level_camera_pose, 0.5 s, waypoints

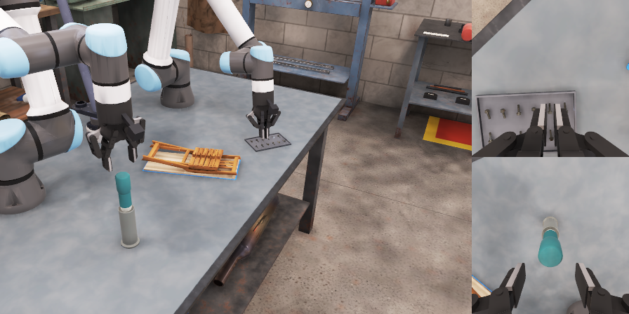R -251 516 863, 0 100 0, -72 0 -69, 56. L 123 706 1387, 8 98 -19, -93 0 -37, 8. Camera 772, 2 51 86, 100 -3 0
R437629466500600500428500431056 L531676597508598481407500463008

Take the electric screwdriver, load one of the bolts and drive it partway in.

R437632465499600500428499431056 L531682597508598481408500460009
